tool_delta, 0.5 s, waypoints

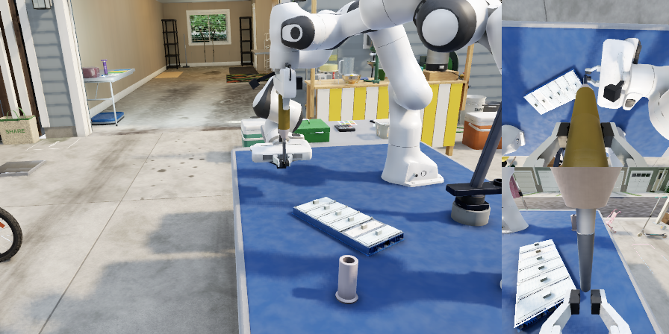R 94 411 1227, 6 24 -97, -100 0 -6, 12. L 96 217 1214, -1 100 0, -8 0 100, 35. Camera 1322, -1 33 95, 100 3 0

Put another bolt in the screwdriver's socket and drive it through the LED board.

R493464425496484543500 L485451507500500500490
